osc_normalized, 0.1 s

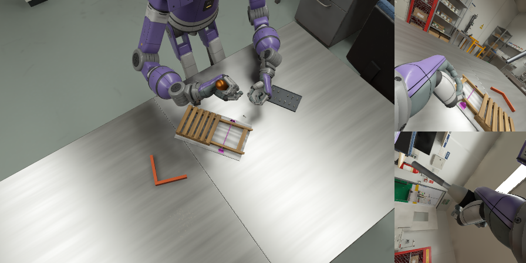R 533 -208 328, 97 25 8, -26 83 50, 0, tips 35 62 104, 20 36 70, 5 35 69, -9 32 64. L 468 -79 106, -2 -92 -39, -100 3 -1, 0, tips 19 -42 106, 20 -52 106, 6 -45 63, -10 -43 56. Base. Camera 899 -590 1100, -39 22 -89, 55 84 -3

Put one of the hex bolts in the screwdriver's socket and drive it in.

[-0.004, -0.040, 0.049, 0.005, 0.009, -0.006, 1.00, 0.000, 0.000, 0.000, 0.000, 0.000, 0.000, 0.000, 0.000, 0.000, 0.000, 0.000, 0.000, -0.004, 0.001, 0.002, -0.001, -0.011, 0.010, 1.00, 0.000, 0.000, 0.000, 0.000, 0.000, 0.000, 0.000, 0.000, 0.000, 0.000, 0.000, 0.000, 0.000, 0.000, 0.000]
